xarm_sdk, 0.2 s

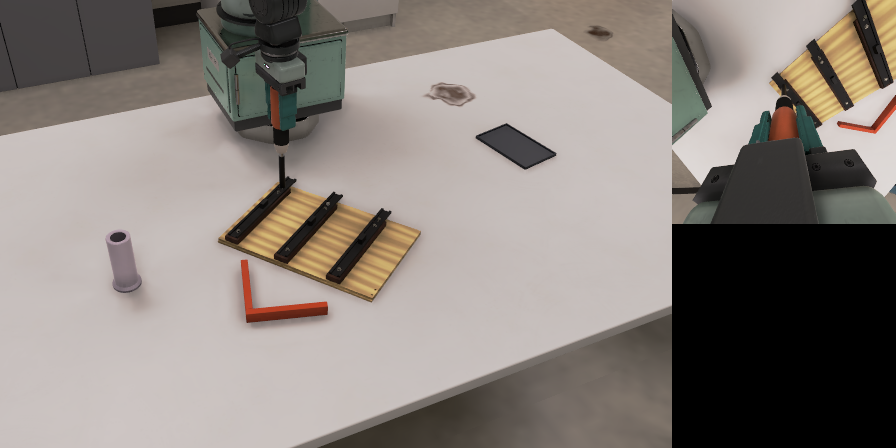R 271 -87 179, 0 1 -100, 99 13 0, 35. Camera 1382 -508 884, -70 34 -63, 42 91 2
arm.set_servo_cartesian([270.9, -87.0, 178.6, -180.0, -0.4, 97.6])
arm.set_gripper_position(315)

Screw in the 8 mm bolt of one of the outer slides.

arm.set_servo_cartesian([271.7, -86.4, 175.6, -180.0, -0.1, 97.5])
arm.set_gripper_position(0)
